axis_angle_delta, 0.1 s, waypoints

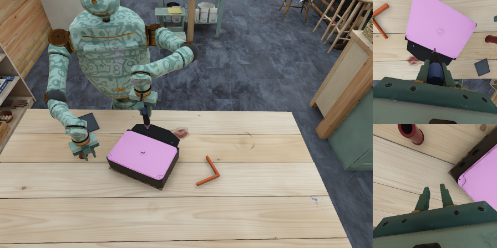R 598 -158 151, 1 -1 -100, -35 94 -1, 26. L 528 123 320, 0 -1 -100, -42 -91 1, 27. Base. Camera 1258 112 1083, -63 18 -76, 22 97 4

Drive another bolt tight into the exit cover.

right position: -0.1 0.1 0.0; rotation: 0.47 0.88 0.05 0.4
left position: -0.1 0.0 0.1; gripper: 0.0
base: -0.1 2.2 -6.0
